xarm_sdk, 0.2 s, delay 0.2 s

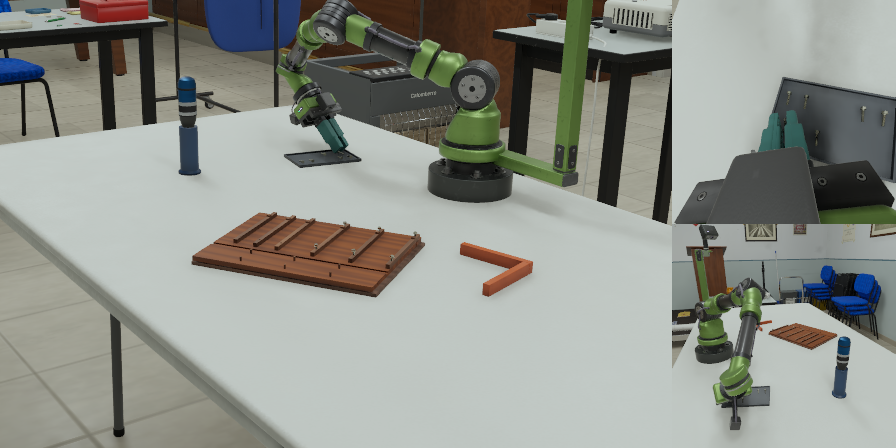R 67 -360 23, -14 69 -71, 98 21 1, 8. Camera 1341 1396 598, -55 -76 -33, -81 58 2
arm.set_servo_cartesian([67.2, -360.0, 22.6, 179.5, -44.9, 102.2])
arm.set_gripper_position(75)

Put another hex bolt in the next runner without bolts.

arm.set_servo_cartesian([70.8, -359.0, 34.7, 179.9, -44.5, 102.9])
arm.set_gripper_position(1)
